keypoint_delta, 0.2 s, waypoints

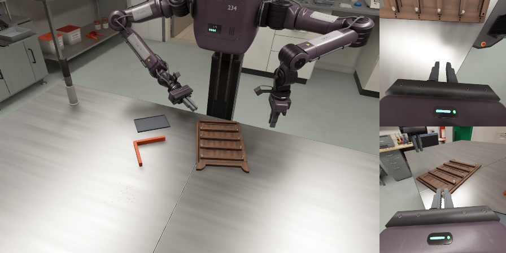R 47 669 1028, 66 30 -69, -73 1 -69, 6. L 363 629 878, 0 100 0, 7 0 100, 16. Base. Camera 1490, 3 60 80, 100 -4 0

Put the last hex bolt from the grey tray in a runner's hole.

R518504481495501496503501505 L500500500500500500500500500 B500500500
